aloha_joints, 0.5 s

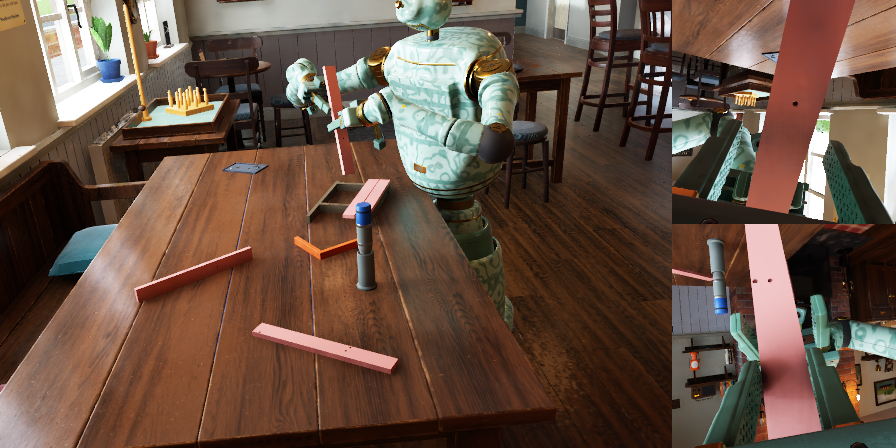R joints 69 49 -47 125 122 -60 -15, 436 -46 316, 7 93 -37, -99 2 -12, 34. L joints 77 45 -63 121 117 -51 -20, 442 0 274, 3 -91 -41, 99 -2 12, 62. Torso joints 254. Base. Camera 1360 1378 683, -49 -78 -39, -83 56 -6
[1.345, 0.781, -1.108, 2.105, 2.043, -0.888, -0.344, 0.56, 1.211, 0.861, -0.817, 2.177, 2.134, -1.043, -0.258, 0.31, 0.254, 0.000, 0.000, 0.000]

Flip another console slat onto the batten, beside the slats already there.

[1.344, 0.782, -1.108, 2.105, 2.044, -0.888, -0.344, 0.20, 1.210, 0.861, -0.816, 2.177, 2.134, -1.041, -0.259, 0.01, 0.254, 0.000, 0.000, 0.000]
